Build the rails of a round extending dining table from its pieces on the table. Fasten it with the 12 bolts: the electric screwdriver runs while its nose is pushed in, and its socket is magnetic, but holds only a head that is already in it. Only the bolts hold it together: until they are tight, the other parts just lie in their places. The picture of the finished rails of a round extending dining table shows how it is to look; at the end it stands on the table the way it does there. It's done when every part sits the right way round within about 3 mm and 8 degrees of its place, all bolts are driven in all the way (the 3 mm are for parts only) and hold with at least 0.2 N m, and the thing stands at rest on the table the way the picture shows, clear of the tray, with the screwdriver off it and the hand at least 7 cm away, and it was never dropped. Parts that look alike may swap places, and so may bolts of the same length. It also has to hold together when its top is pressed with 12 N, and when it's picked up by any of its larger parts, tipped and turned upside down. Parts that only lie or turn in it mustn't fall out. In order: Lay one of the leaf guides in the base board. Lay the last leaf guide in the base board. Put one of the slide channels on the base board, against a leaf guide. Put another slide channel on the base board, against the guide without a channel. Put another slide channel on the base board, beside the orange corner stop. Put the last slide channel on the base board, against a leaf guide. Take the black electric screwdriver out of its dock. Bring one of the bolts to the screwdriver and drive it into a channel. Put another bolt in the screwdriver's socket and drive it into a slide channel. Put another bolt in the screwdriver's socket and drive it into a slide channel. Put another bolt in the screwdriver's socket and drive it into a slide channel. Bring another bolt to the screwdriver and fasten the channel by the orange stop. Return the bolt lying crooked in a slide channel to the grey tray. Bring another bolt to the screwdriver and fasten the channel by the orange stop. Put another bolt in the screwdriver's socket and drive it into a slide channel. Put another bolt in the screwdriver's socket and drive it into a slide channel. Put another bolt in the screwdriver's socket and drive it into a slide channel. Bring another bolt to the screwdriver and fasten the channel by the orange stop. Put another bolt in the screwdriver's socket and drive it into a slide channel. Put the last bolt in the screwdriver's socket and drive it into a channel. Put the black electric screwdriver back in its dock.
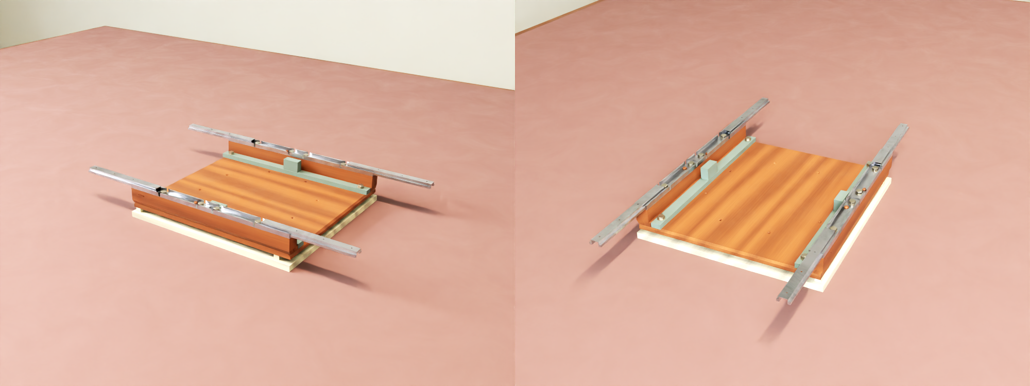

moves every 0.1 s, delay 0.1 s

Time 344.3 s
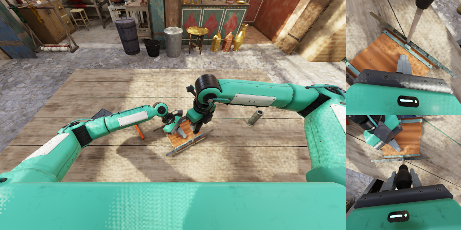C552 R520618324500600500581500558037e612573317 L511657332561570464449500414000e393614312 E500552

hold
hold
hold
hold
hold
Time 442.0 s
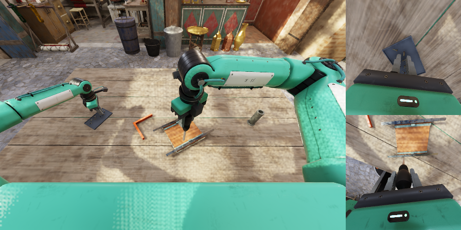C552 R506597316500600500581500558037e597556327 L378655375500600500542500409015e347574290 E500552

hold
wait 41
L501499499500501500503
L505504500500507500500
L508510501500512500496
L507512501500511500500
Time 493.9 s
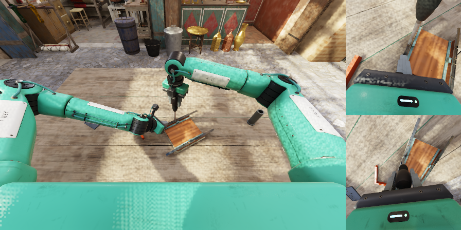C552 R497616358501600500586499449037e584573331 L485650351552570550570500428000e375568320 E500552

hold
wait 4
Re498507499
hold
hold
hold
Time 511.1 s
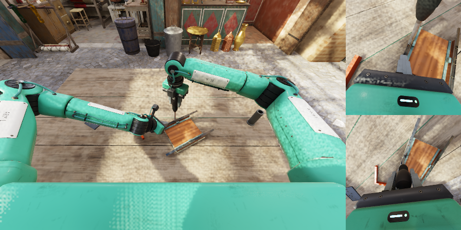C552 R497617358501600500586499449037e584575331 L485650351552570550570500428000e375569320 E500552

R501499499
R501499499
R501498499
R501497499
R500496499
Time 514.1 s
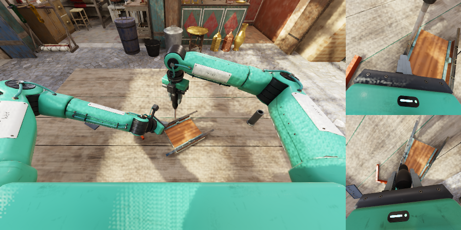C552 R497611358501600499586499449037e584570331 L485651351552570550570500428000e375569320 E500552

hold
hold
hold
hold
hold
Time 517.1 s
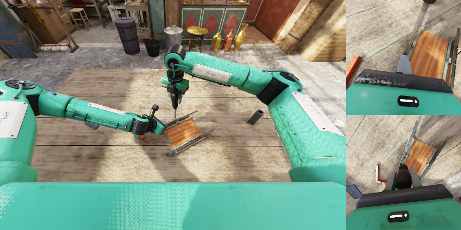C552 R497611358501600499586499449037e584570331 L485651351552570550570500428000e375569320 E500552

hold
hold
hold
hold
hold
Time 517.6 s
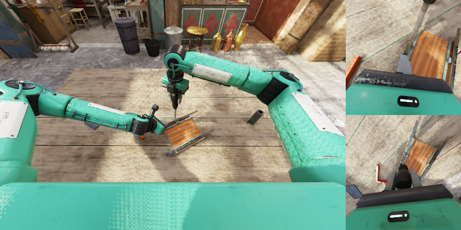C552 R497611358501600499586499449037e584570331 L485651351552570550570500428000e375569320 E500552

hold
hold
hold
hold
hold
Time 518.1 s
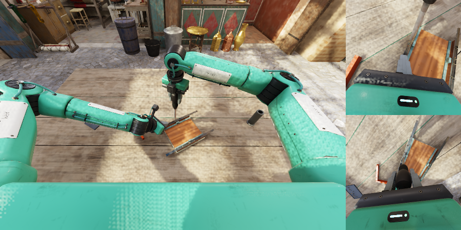C552 R497611358501600499586499449037e584570331 L485651351552570550570500428000e375569320 E500552

hold
hold
hold
hold
hold
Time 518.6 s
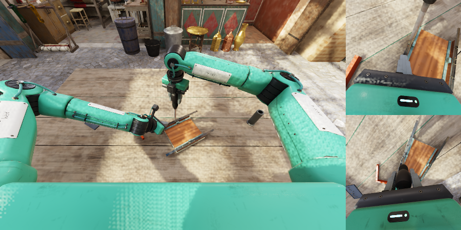C552 R497611358501600499586499449037e584570331 L485651351552570550570500428000e375569320 E500552

hold
hold
hold
hold
hold
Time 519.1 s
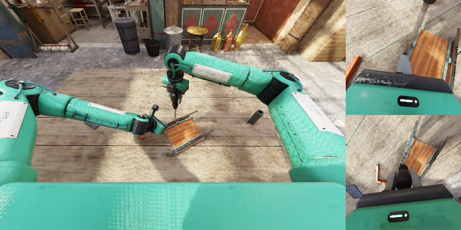C552 R497611358501600499586499449037e584570331 L485651351552570550570500428000e375569320 E500552

hold
hold
hold
hold
hold
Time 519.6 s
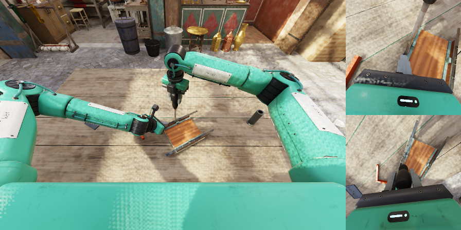C552 R497611358501600499586499449037e584570331 L485651351552570550570500428000e375569320 E500552

hold
hold
hold
hold
hold
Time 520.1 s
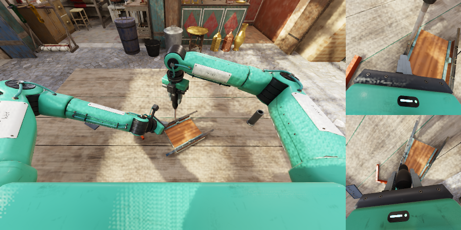C552 R497611358501600499586499449037e584570331 L485651351552570550570500428000e375569320 E500552

hold
hold
hold
hold
hold
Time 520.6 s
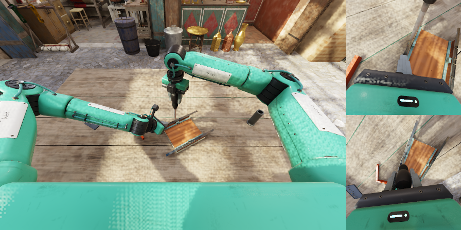C552 R497611358501600499586499449037e584570331 L485651351552570550570500428000e375569320 E500552

hold
hold
hold
hold
hold
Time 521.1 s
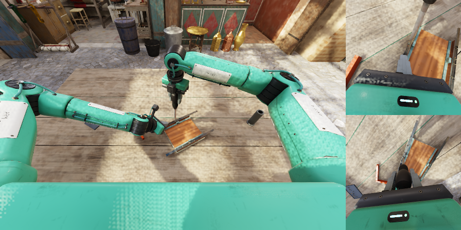C552 R497611358501600499586499449037e584570331 L485651351552570550570500428000e375569320 E500552

hold
hold
hold
hold
hold
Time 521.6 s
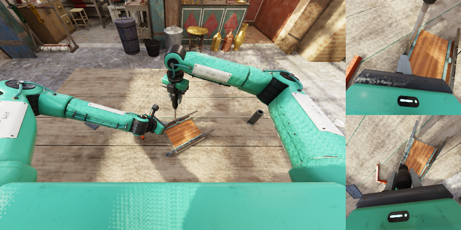C552 R497611358501600499586499449037e584570331 L485651351552570550570500428000e375569320 E500552

hold
hold
hold
hold
hold
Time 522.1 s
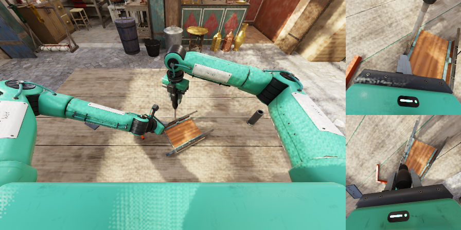C552 R497611358501600499586499449037e584570331 L485651351552570550570500428000e375569320 E500552

hold
hold
hold
hold
hold
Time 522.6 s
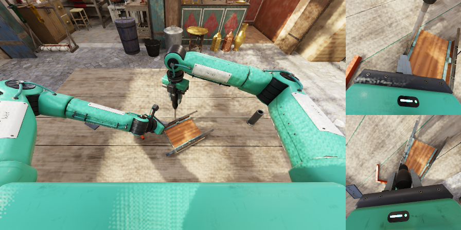C552 R497611358501600499586499449037e584570331 L485651351552570550570500428000e375569320 E500552

hold
hold
hold
hold
hold
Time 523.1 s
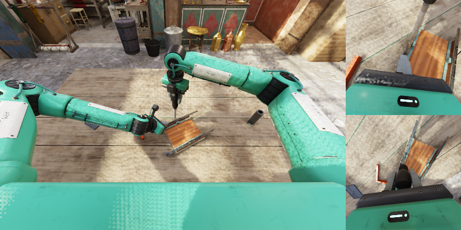C552 R497611358501600499586499449037e584570331 L485651351552570550570500428000e375569320 E500552

hold
hold
hold
hold
hold
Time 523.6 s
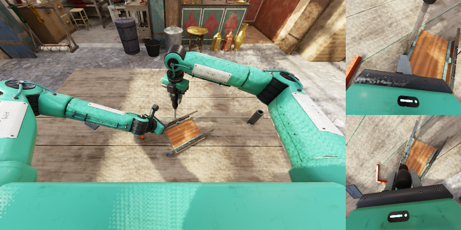C552 R497611358501600499586499449037e584570331 L485651351552570550570500428000e375569320 E500552

hold
hold
hold
hold
hold
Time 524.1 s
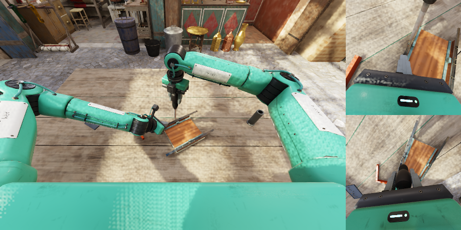C552 R497611358501600499586499449037e584570331 L485651351552570550570500428000e375569320 E500552

hold
hold
hold
hold
hold
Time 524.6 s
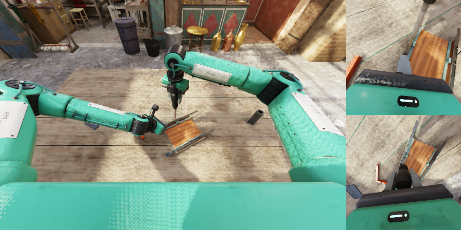C552 R497611358501600499586499449037e584570331 L485651351552570550570500428000e375569320 E500552

hold
hold
hold
hold
hold
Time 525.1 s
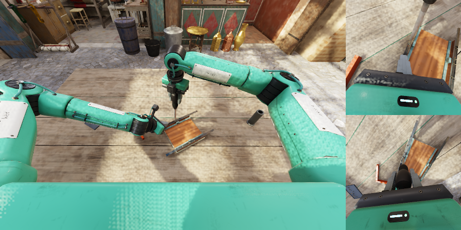C552 R497611358501600499586499449037e584570331 L485651351552570550570500428000e375569320 E500552

R500499501
R498501503500500501500
R497502505
R496503505
R497502504501500501500
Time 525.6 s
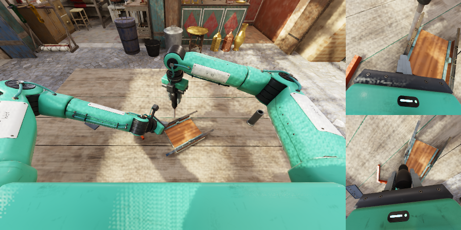C552 R496612360501600499586499449037e583571331 L485651351552570550570500428000e375569320 E500552

hold
hold
hold
hold
hold
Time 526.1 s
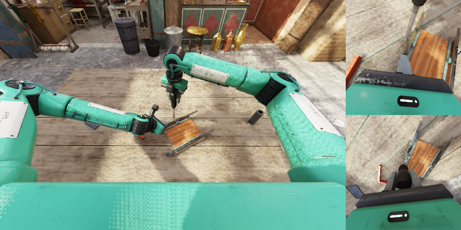C552 R495613360500600500586500449037e583571331 L485651351552570550570500428000e375569320 E500552

hold
hold
hold
hold
hold
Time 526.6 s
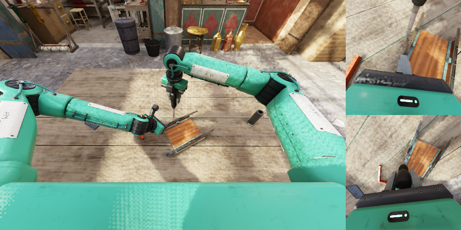C552 R495613360500600500586500449037e583571331 L485651351552570550570500428000e375569320 E500552

hold
hold
hold
hold
hold
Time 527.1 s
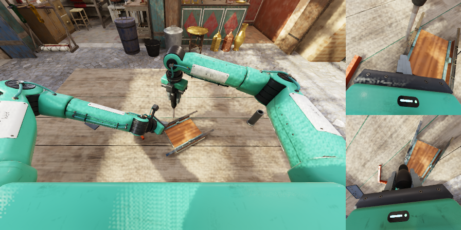C552 R495613360500600500586500449037e583571331 L485651351552570550570500428000e375569320 E500552

hold
hold
hold
hold
hold
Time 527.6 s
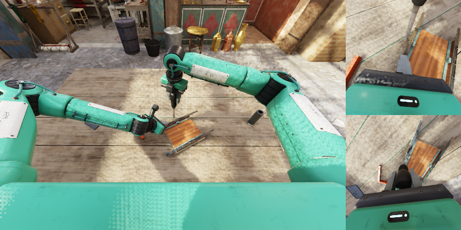C552 R495613360500600500586500449037e583571331 L485651351552570550570500428000e375569320 E500552

hold
hold
hold
hold
hold
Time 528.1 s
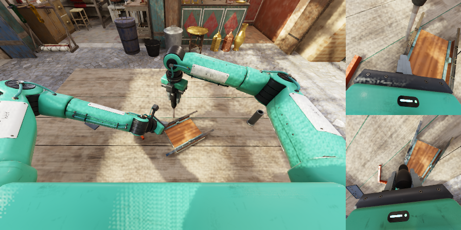C552 R495613360500600500586500449037e583571331 L485651351552570550570500428000e375569320 E500552

hold
hold
hold
hold
hold
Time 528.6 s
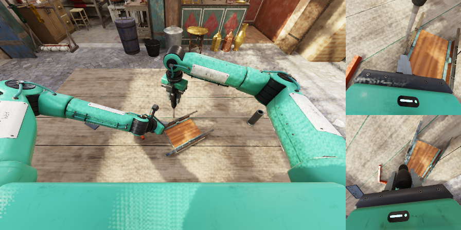C552 R495613360500600500586500449037e583571331 L485651351552570550570500428000e375569320 E500552

hold
hold
hold
hold
hold
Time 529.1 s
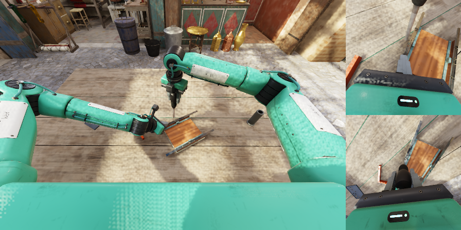C552 R495613360500600500586500449037e583571331 L485651351552570550570500428000e375569320 E500552

hold
hold
hold
hold
hold
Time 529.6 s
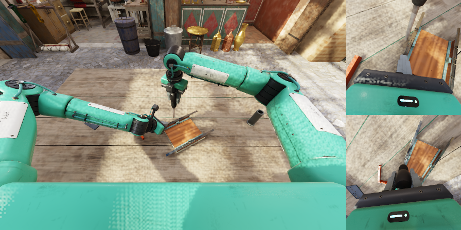C552 R495613360500600500586500449037e583571331 L485651351552570550570500428000e375569320 E500552

hold
hold
hold
hold
hold
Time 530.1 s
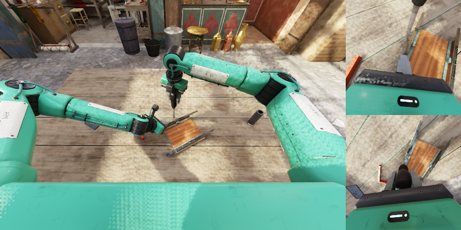C552 R495613360500600500586500449037e583571331 L485651351552570550570500428000e375569320 E500552

hold
hold
hold
hold
hold
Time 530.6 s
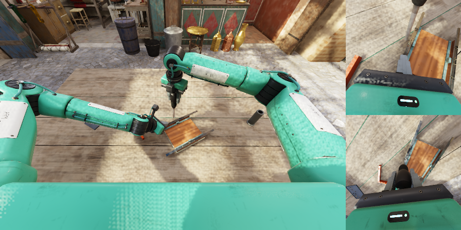C552 R495613360500600500586500449037e583571331 L485651351552570550570500428000e375569320 E500552

hold
hold
hold
hold
hold
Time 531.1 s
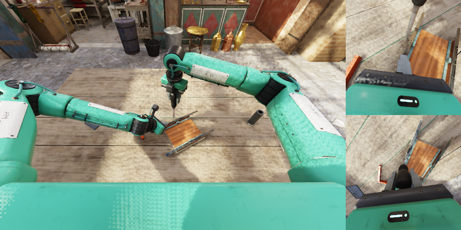C552 R495613360500600500586500449037e583571331 L485651351552570550570500428000e375569320 E500552

hold
hold
hold
hold
hold
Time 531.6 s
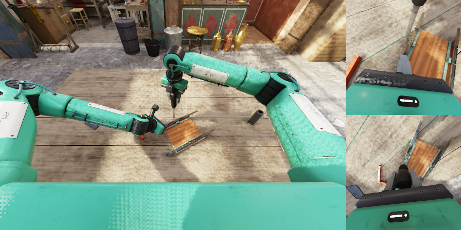C552 R495613360500600500586500449037e583571331 L485651351552570550570500428000e375569320 E500552

hold
hold
hold
hold
hold
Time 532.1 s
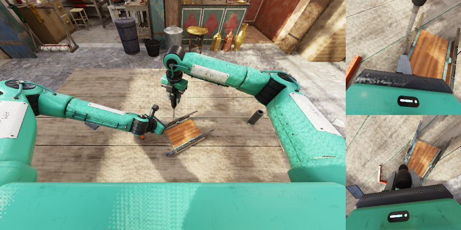C552 R495613360500600500586500449037e583571331 L485651351552570550570500428000e375569320 E500552

hold
hold
hold
hold
hold
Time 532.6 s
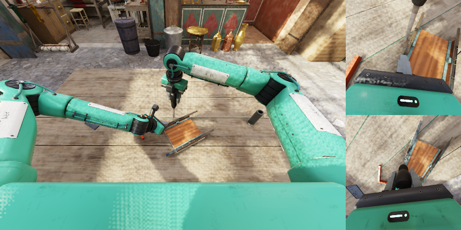C552 R495613360500600500586500449037e583571331 L485651351552570550570500428000e375569320 E500552

hold
hold
hold
hold
hold
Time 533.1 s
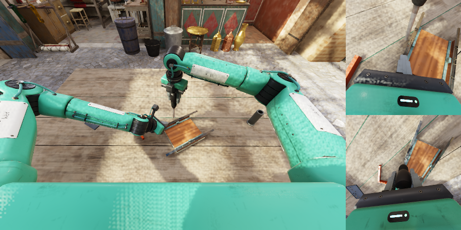C552 R495613360500600500586500449037e583571331 L485651351552570550570500428000e375569320 E500552

hold
hold
hold
hold
hold
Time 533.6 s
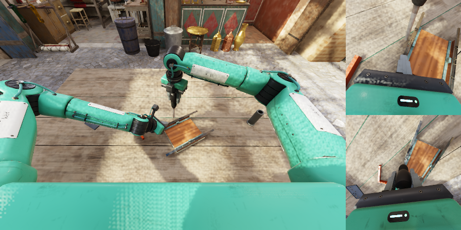C552 R495613360500600500586500449037e583571331 L485651351552570550570500428000e375569320 E500552

hold
hold
hold
hold
hold
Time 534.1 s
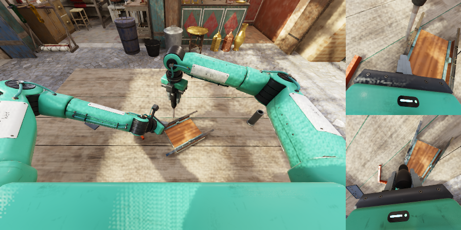C552 R495613360500600500586500449037e583571331 L485651351552570550570500428000e375569320 E500552

hold
hold
hold
hold
hold
